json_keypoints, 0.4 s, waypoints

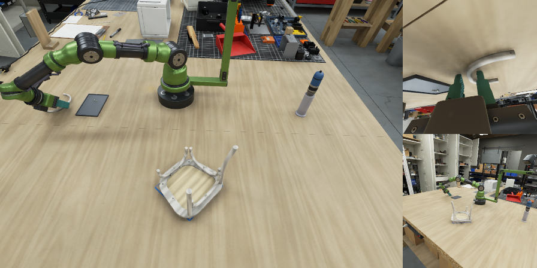R 100 -486 19, -62 19 -76, -28 -96 -1, 26. Camera 835 110 656, -68 1 -73, -2 100 3
{"arm": {"points": [173.7, -508.6, 111.0, 106.2, -464.2, 19.4, 93.2, -508.5, 19.1]}}

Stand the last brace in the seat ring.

{"arm": {"points": [173.3, -508.1, 110.1, 102.2, -476.2, 18.3, 96.5, -495.7, 18.2]}}
